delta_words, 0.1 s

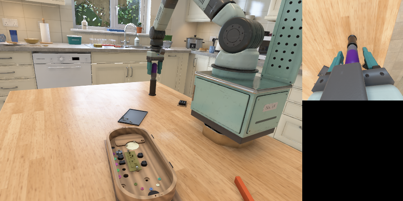R 34 224 1109, 0 100 0, 83 0 55, 62. Camera 370, 2 35 94, 100 -7 0

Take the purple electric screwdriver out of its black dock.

R right 0 tipaway 0 close 40
